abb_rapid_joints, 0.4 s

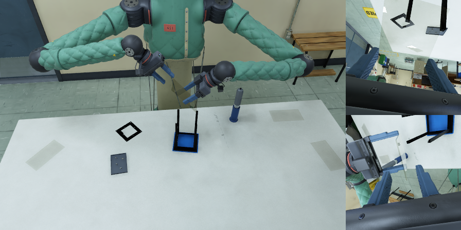R joints 75 56 -61 132 99 -65 84, 590 -90 377, 12 66 -74, -13 -73 -67, 45. L joints 68 45 -66 122 -77 62 -30, 616 -4 294, -12 -73 -67, 99 -17 1, 85. Torso joints 660. Base. Camera 1534 -140 1114, -69 5 -72, 8 100 -1
T_ROB_R: MoveAbsJ [75.2,56.3,-61.3,132.0,98.7,-65.5,83.7], vmax, fine, tool0;
T_ROB_R: g_MoveTo 44.6;
T_ROB_L: MoveAbsJ [68.5,44.8,-65.8,122.2,-76.6,62.4,-29.7], vmax, fine, tool0;
T_ROB_L: g_MoveTo 85.5;
Set_torso [659.5];
Set_base [0.0,0.0,0.0];

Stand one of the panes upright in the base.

T_ROB_R: MoveAbsJ [74.6,55.3,-62.0,131.9,97.1,-65.0,84.4], vmax, fine, tool0;
T_ROB_R: g_MoveTo 33.4;
T_ROB_L: g_MoveTo 72.2;
Set_base [0.0,-0.2,0.0];
